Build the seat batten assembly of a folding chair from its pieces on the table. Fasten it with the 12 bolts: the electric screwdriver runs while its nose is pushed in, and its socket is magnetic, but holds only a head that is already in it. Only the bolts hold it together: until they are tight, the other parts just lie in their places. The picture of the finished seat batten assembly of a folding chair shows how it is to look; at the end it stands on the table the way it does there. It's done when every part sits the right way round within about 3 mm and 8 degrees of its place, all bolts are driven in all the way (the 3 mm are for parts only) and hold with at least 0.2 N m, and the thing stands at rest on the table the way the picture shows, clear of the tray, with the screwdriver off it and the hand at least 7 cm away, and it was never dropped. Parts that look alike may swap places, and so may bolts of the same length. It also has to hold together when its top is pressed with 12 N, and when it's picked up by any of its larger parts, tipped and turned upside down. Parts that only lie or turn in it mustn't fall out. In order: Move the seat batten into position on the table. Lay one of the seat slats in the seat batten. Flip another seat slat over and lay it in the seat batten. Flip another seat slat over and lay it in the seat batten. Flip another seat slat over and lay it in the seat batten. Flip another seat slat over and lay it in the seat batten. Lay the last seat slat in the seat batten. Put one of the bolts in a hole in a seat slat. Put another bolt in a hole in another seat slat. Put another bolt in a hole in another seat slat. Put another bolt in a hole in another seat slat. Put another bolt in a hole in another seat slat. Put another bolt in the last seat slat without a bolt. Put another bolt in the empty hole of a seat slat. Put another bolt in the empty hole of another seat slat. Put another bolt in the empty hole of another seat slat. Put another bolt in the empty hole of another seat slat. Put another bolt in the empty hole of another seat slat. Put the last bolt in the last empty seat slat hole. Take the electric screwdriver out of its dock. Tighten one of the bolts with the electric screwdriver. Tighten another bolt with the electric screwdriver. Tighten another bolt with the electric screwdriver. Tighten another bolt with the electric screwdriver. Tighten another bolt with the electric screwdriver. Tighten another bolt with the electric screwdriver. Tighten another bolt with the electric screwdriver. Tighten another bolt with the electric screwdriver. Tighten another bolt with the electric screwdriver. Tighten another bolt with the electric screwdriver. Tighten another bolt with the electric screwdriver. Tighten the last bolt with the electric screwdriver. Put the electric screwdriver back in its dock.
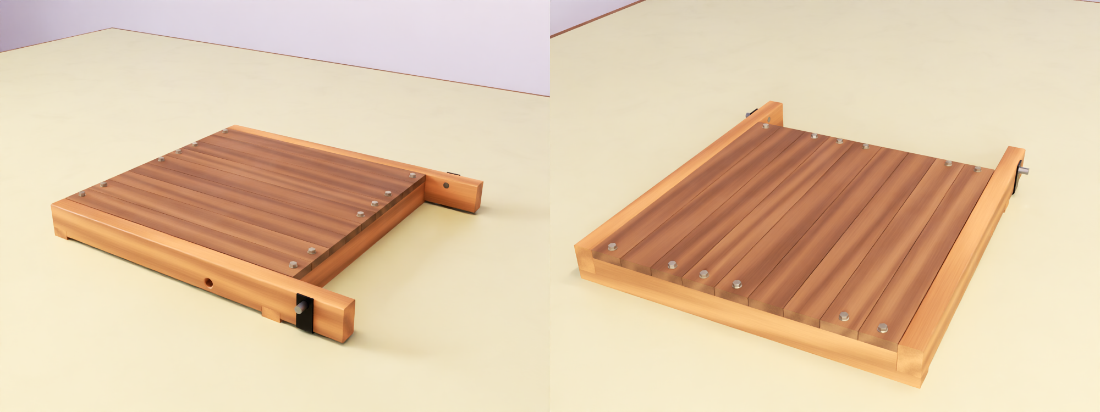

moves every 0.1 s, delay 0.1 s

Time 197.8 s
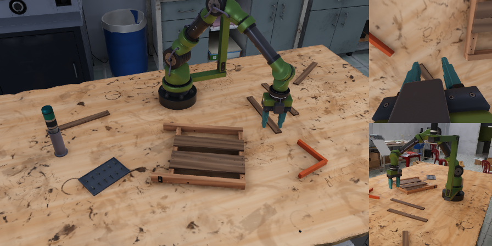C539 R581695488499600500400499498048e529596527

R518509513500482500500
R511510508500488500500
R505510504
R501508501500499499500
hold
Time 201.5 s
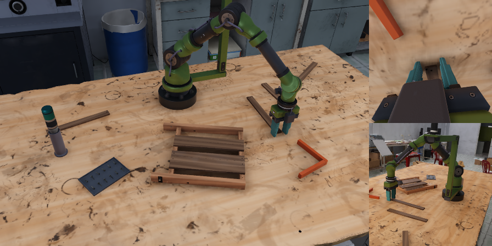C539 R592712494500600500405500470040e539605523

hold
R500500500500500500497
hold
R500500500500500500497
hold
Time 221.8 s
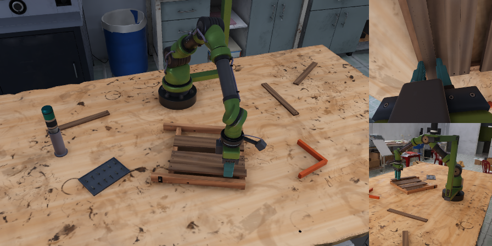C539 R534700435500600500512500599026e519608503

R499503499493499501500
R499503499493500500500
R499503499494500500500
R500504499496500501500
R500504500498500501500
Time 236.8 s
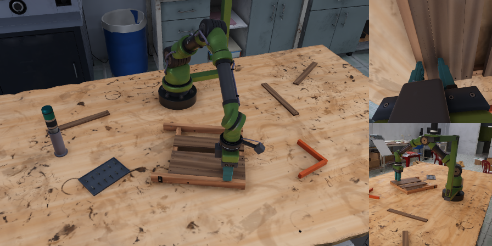C539 R533704435500600500511500599033e521609502

R499489501500501500500
R490486507500506500500
R479485516500511501500
R469488524500517501500
R463493530500521500500
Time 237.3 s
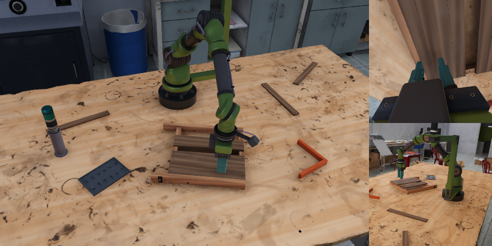C539 R529698438500600500519500598033e519604506

R460496532500523500500
R460498532500523500515
R459499533501524500500
R459499533501526500500
R460499533501527501500
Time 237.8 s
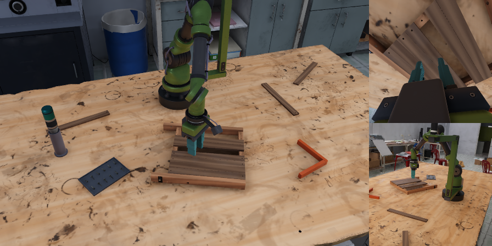C539 R508696456500600500558500581033e512592518

R461500533501527501500
R460500533500527500500
R459500533500527500500
R460499533501528500500
R460498532501528501500
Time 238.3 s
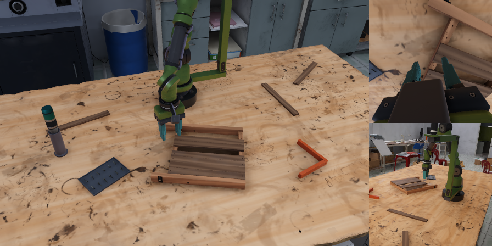C539 R484696476501600500593499537048e504586529

R460498532501528501500
R460499533500528500500
R460499533500528500500
R460499532501528501500
R460499532501527501500
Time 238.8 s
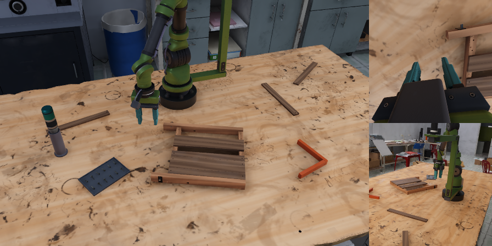C539 R465695492501600500599499490048e495582538

R459499532501527500500
R459500533501526500500
R459500533501525501500
R459500532500524501500
R460501532500524501500
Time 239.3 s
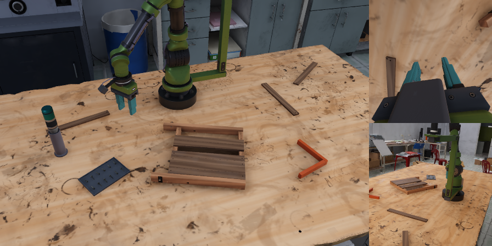C539 R441695512501600500579499439048e491582537

R462502530501521501500
R465504527501518500500
R471508522500515500500
R479511517500512501500
R489511509500507501500
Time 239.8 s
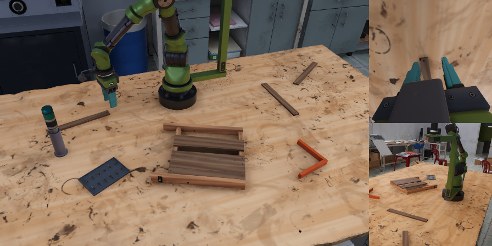C539 R423697527501600500553499415048e481587525

R496510503
R499507501
hold
hold
hold
hold
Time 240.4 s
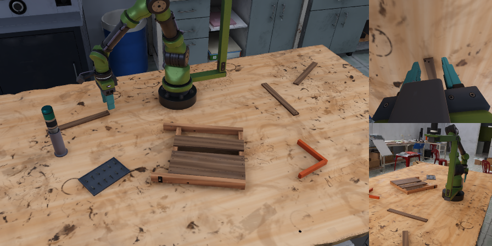C539 R421701528501600500550500413048e477590521

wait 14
R500500500500500500497
R499503500500500500496
R498508501501500500509
R497515502
R497519503500500500497
R498518503500499500497
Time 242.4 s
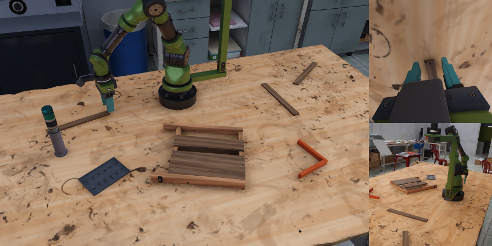C539 R420706529501600501550500413047e474592519

R499514501
R499509500
R500506500500500500497
R500504500
R500502500500500500497
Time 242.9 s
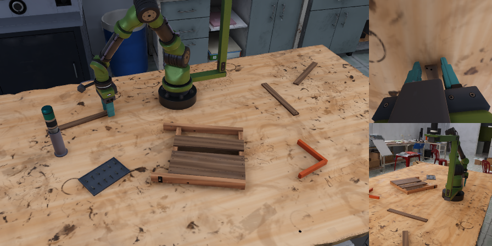C539 R420711530501600501550501414044e469595516

R500500500
hold
R500499500500500500497
R500500500500500500497
hold
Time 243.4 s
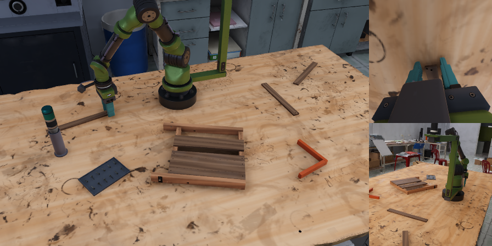C539 R420712530501600501550501414041e468595516

R500500500500501500497
hold
hold
R500500500500500500509
hold
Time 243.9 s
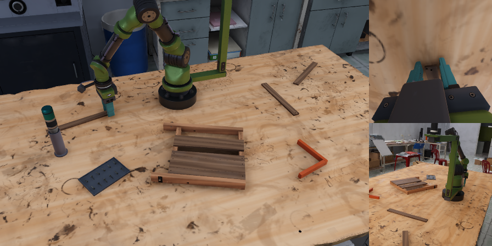C539 R420712530501600501550500413035e468595516

R500500500500500500497
R500500500500500500497
hold
hold
R500500500500500500496
R500500500500500500497
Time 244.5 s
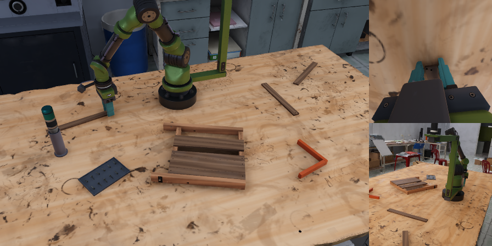C539 R420712530501600501550500413032e468595516

hold
hold
R500500500500500500497
hold
R500500500500500500497
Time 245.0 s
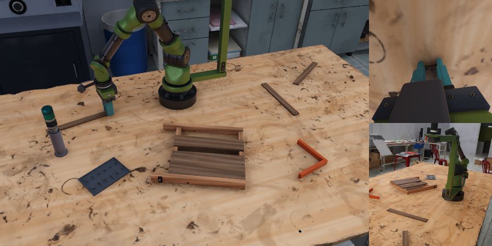C539 R420712530501600501550500413027e468595516

hold
hold
R500500500500499500496
R500500500500499500509
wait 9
Re511520467
R500499500
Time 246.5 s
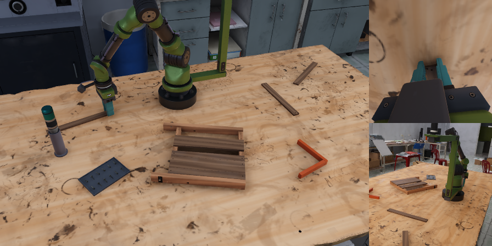C539 R420712530501600501550500413027e468595516

R499494499499500501500
R499490500499501501500
R499485500499501501500
R498480499499500502500
R498472499498500503500
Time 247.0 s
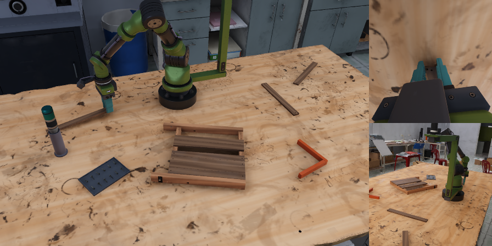C539 R420706529499600499550500413027e474598510

R498465498498500504500
R496461498497500504500
R494460497497500505500
R494460496497500505500
R493460495497500505500
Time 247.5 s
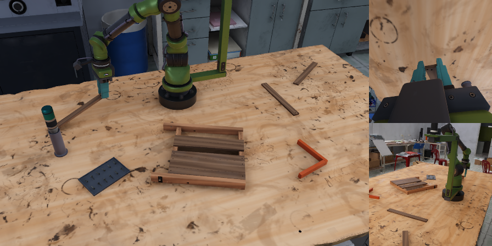C539 R417687528491599495550500413027e486589519

R490459495496500506500
R489460494496500506500
R487462492496500507500
R486466492496500507500
R487472492497500506500
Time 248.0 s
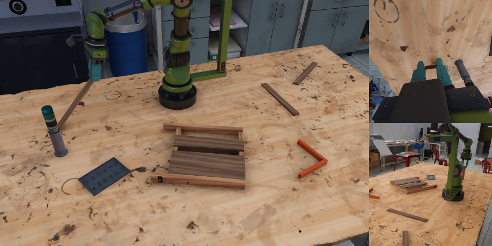C539 R412665525479597488550500413027e497587525

R490479493498500504500
R493486496498500503500
R496492498
R498496499499500501500
hold
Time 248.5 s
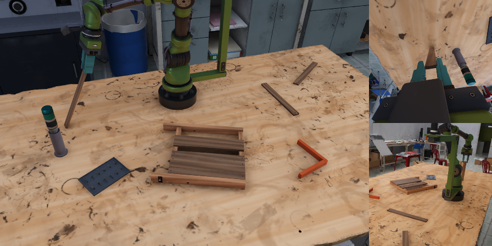C539 R407657523474595484550500413027e499587524

hold
hold
Re499515470
hold
hold
R500501499
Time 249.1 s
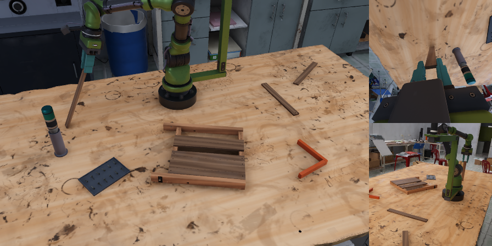C539 R407656523473595484549500413027e498591517

hold
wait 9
R500500500500500500507
R499497500501500499500
R499493500503500496500
R499488499505500492500
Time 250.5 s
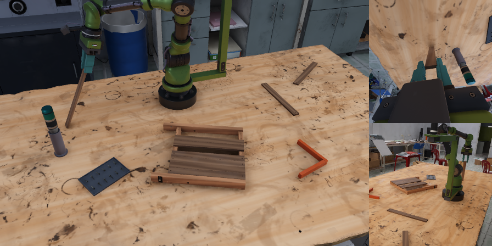C539 R407656523473595484550499413027e498591517

R498484498507500488500
R497485498509500486500
R497489499509500485500
R497493499509500484500
R497495498509500484500
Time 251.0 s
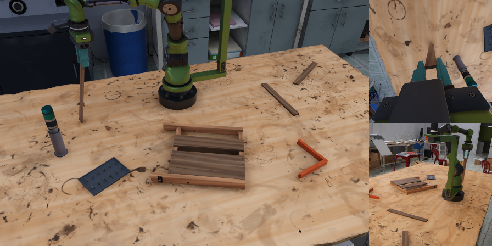C539 R406649522496600498550500413027e486590518

R497497498509500484500
R498499498509500484500
R497504498507500487500
R494510496505500492500
R487512492
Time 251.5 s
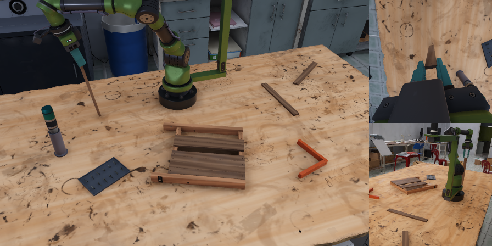C539 R405648521524596514550500413027e468596514

R479510487
R473512484499500502500
R468514481498500503500
R467517480497500505500
R467519480496500506500
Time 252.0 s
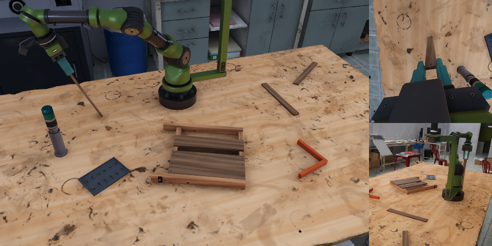C539 R394653515526595516550501413027e455606511

R468521481496500507500
R469524482496500507500
R471526483496500507500
R473529484496500507500
R476532486496500507500
